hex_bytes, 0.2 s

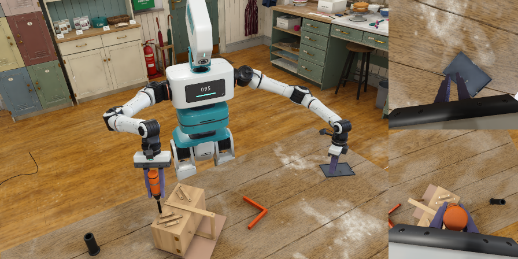R -207 812 820, -2 96 -27, -100 0 7, 37. L 621 1060 1171, 0 100 0, 62 0 78, 18. Base. Camera 1854, -4 55 84, 100 8 0

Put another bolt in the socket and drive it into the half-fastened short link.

7EF7F982E800800800FF2800800800800800800DC4800800800
